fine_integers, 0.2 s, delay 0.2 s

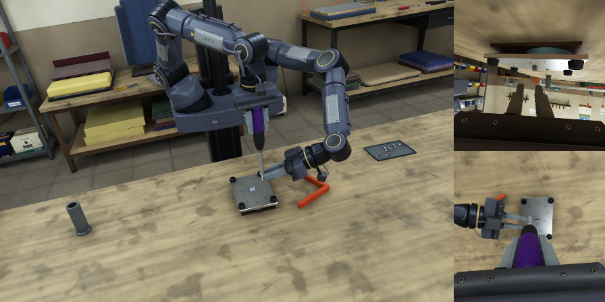R 575 -15 258, 1 0 -100, 0 -100 0, 32. L 559 10 83, -33 -86 -40, 94 -35 -1, 18. Base. Camera 1398 -246 688, -85 14 -50, 23 97 -12
57510,-1475,25764,-31387,-50,-143,3179,55885,1009,8286,18091,12645,-11999,1812,0,0,0

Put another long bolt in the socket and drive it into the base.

61190,-4703,22713,-31389,-15,-223,0,58320,-2951,5226,18913,13259,-11041,912,7,2,-1
